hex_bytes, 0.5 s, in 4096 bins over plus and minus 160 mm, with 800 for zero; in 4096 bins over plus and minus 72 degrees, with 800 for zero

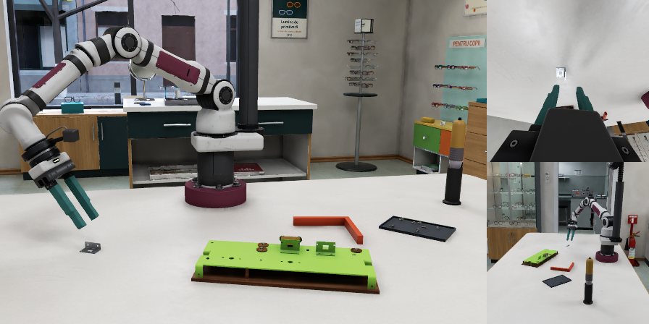R -316 321 969, 54 84 -6, 29 -12 95, 34. Camera 385, 0 20 98, 100 -1 0

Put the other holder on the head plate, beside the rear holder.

8D47D38678807A97A0933
